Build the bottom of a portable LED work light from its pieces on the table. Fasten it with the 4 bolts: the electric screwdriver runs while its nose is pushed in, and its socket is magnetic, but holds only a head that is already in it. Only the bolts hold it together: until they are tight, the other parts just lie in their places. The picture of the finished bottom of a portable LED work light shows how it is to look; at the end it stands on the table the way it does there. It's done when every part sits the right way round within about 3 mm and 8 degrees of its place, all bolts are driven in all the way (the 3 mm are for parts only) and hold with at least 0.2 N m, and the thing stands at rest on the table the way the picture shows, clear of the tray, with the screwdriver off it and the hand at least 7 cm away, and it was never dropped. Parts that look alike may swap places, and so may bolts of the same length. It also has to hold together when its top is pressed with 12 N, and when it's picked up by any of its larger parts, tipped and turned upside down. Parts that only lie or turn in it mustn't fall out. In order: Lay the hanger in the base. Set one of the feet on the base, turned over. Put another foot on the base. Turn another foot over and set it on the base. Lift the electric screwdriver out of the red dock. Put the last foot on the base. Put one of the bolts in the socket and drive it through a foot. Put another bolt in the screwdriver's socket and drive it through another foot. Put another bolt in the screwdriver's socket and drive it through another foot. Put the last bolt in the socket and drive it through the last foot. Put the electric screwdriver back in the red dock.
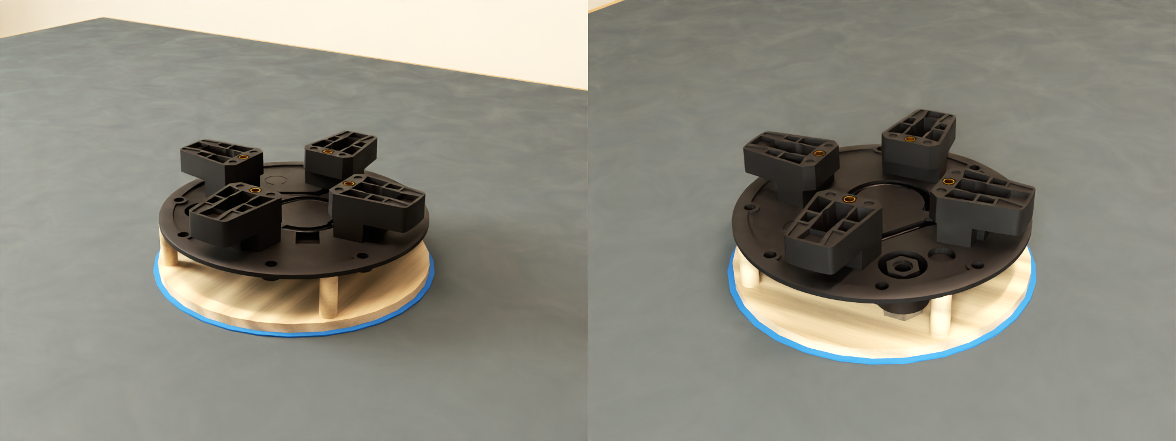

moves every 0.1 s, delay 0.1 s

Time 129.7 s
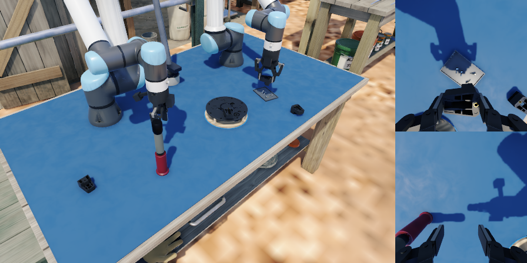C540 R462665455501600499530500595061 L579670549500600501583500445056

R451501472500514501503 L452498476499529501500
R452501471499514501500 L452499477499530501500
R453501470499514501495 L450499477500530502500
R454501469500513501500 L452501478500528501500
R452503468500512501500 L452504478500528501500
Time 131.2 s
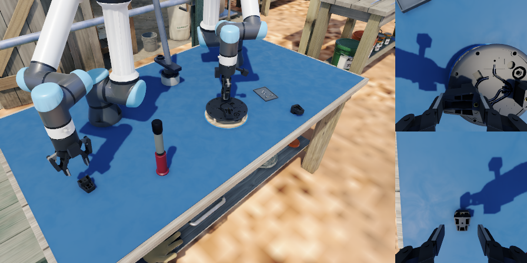C540 R399676410500600500569500573059 L533677529499600500506500400056

hold
hold
hold
hold
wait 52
R501502500 L500501500
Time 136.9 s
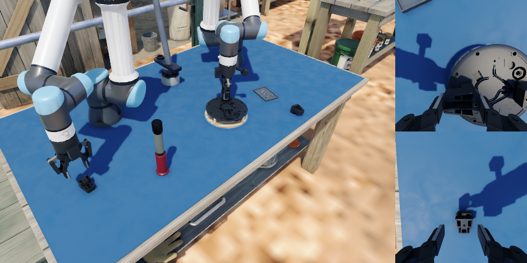C540 R399677410500600499569501573059 L533677529499600500506500400056

R502504500 L500502500
R504511501 L500504500
R505517502501500499500 L500506500
R504522501 L500506500
R502522500 L500504499
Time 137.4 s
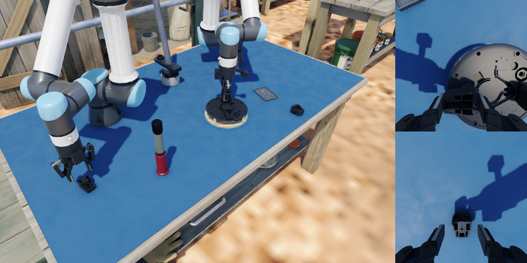C540 R401684410500600500569500573059 L533680529499600500506500400056

R501519501
R500515501 L500502500
R500509500
hold
hold
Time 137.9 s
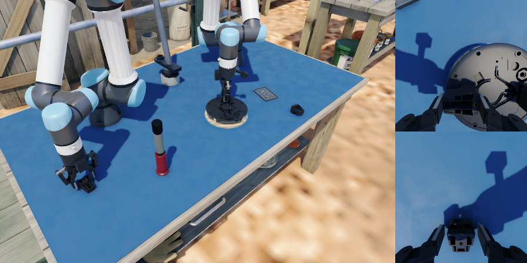C540 R401690410501600500569500573059 L533680529500600500506500400056

R500500500500500500460
R500500500500500500460
R500500500500500500460
R500501500500500500490
R500501500500500500490
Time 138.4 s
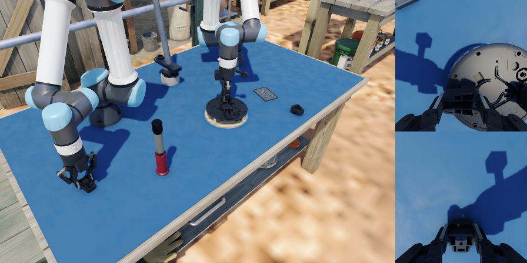C540 R401690410501600500569500573042 L533680529500600500506500400056

R500500500500500500490
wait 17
L500501501501500499500
L500501501502500499500
L500501501502500499500
L501501501502500499500
L500501500
L498501498
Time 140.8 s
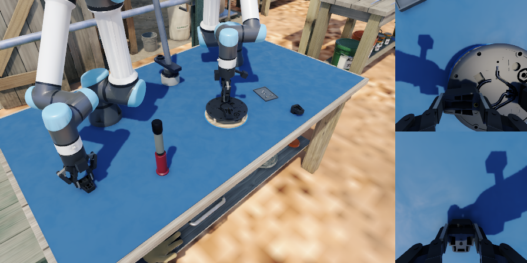C540 R401690410501600500569500573042 L533680529501600502506502400056

L497501497
L497501497
L498501497499500501500
L498502498497500502500
L499502499
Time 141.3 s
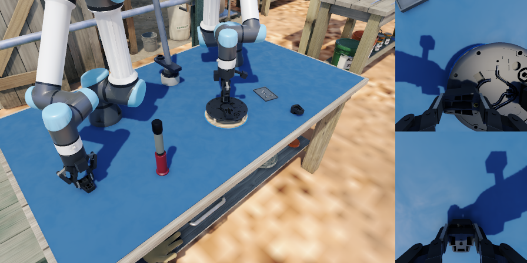C540 R401690410501600500569500573042 L533680529501600503506503400056

L499502499498500501500
L500502499
hold
hold
hold
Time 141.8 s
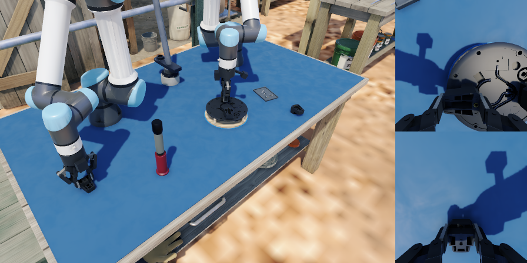C540 R401690410501600500569500573042 L533680529500600501506501400056

hold
hold
hold
hold
hold
L499502499500500500515
L499502499500500500512
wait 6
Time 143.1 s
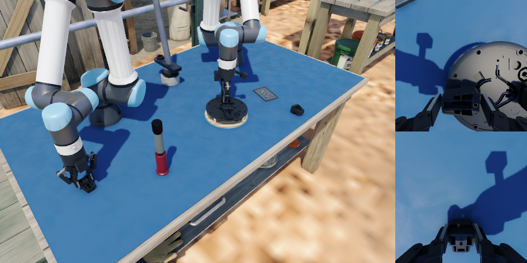C540 R401690410501600500569500573042 L533681529500600501506501400068

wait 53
L500499500
R500498500 L500498500
R501493500 L500493500499499500500
R502487499501500500500 L500487499
R510481496504501498500 L499479495495499499500
R520478493509502495500 L497472488490497498505
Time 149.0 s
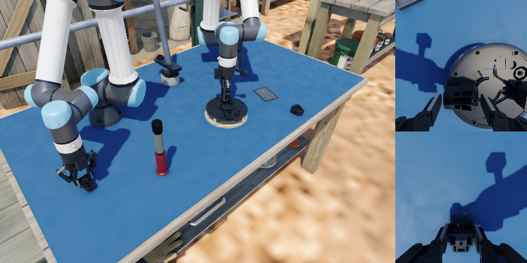C540 R402687410501600501569499572042 L533677528500600499507499400068

R533478490514503494500 L493467476481494498500
R544480489519505493500 L489466466473492499500
R551482490522506494500 L485467458468490501500
R553484492523506495500 L483469454465490503500
R555485496525507497500 L483473452464491505500
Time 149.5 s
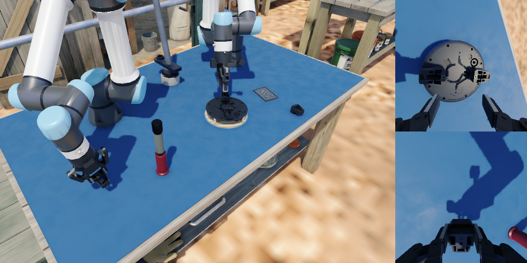C540 R424676405512595530573472562042 L527659511504590457520457412073

R555485500525507499500 L484476451463491507500
R556485504526507502500 L485479450463492510503
R556486507526507504500 L485480450463493512500
R555486510526507507500 L488486454468495511496
R556485512526506509500 L491493458473497510500
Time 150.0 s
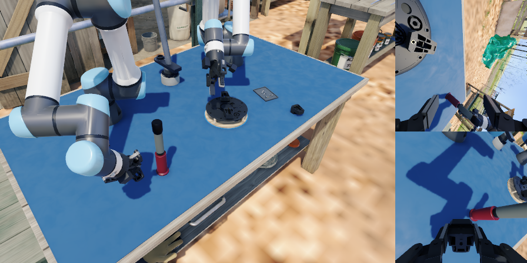C540 R453667406514574566581453535042 L519646485503547412542419458076

R555485515526505512500 L494497467481498507500
R552486518526505514500 L498501478490499504500
R550487522525505516500 L500502487
R547487526524504518500 L500502494
R546487529524503520500
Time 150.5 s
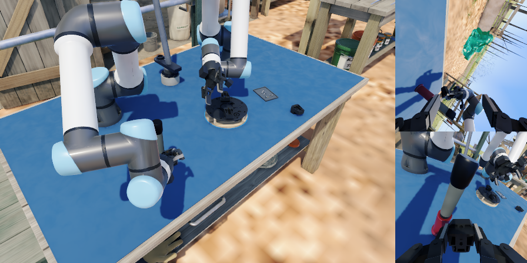C540 R482659415506541591594467508042 L516645472503527404551417478072

R545487531523502522500 L500500500499500500500
R542488534522501523500 L500500500
R539488538522500525500
R536488542521499526500
R533488544519498527500
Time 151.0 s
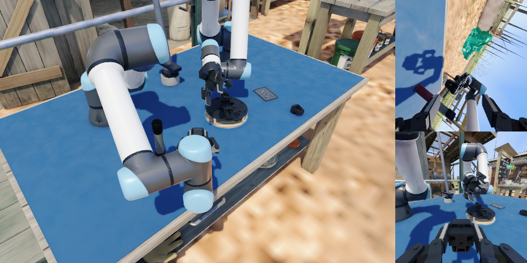C540 R505652434498503600600509501042 L516645472503526404551417479072

R527489545517497526500
R522490544515497524500
R515492534510498518500
R509493524506498511500
R504496514503499505500
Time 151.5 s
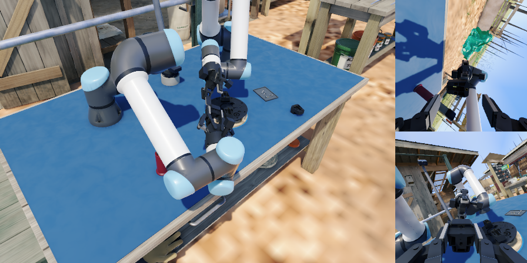C540 R517646455497476597588546513042 L516645472503526404551417479072

R502499507
hold
hold
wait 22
L500500499
L499501498
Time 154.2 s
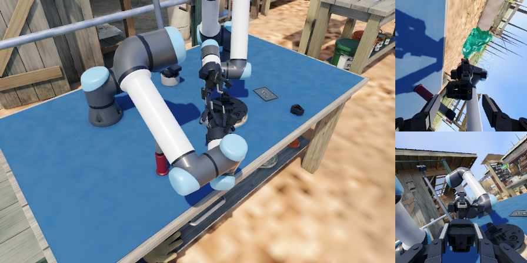C540 R517646458498475597586548515042 L516645472503526404551417479072

L498503494
L497505489499500499500
L498506485
L499505484
L500503486
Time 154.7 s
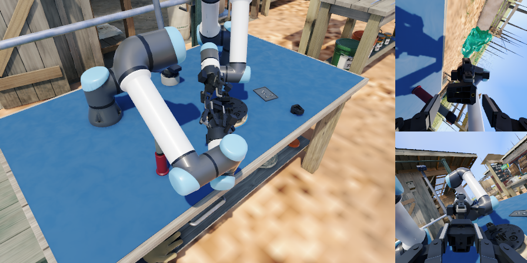C540 R517646458497475597586548515042 L515647466503526403550416479072

L500503489
L500503493
hold
hold
L500500500500500500460
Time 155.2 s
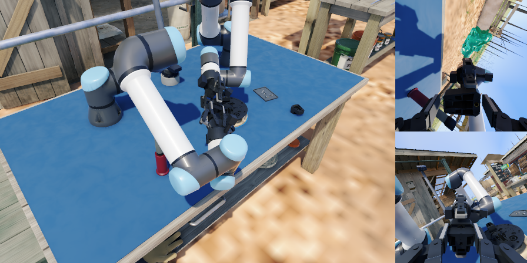C540 R517646458498475597586548515042 L515648462503526403550416479072

L500500500500500500460
L500500500500500500460
L500500500500500500490
L500500500500500500490
L500500500500500500490
hold
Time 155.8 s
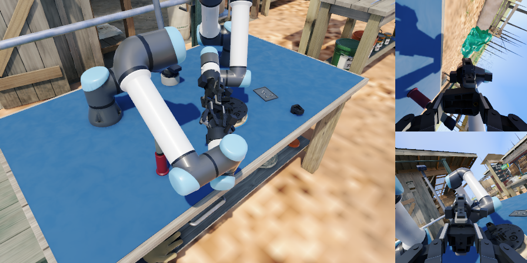C540 R517646458497475597586548515042 L515648462503525403550416480056

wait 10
R500500500500500500515
R500500500500500500511
hold
hold
hold
hold
hold
hold
hold
hold
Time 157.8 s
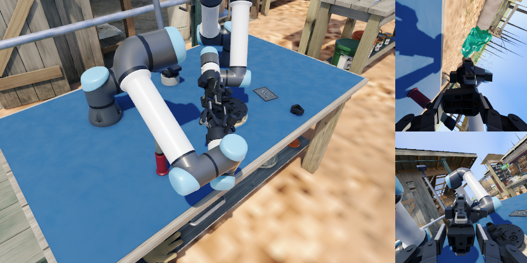C540 R517646458497475597586548515053 L515648462503525403550416479056

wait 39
R501501500 L500500501
R500502496 L500499505
R499502489500500499500 L500497510501500501500
R496501482497500495500 L500498518504499504500
R492500476492499490500 L500501528510498508500
R485496475485497482503 L500504534517495513500
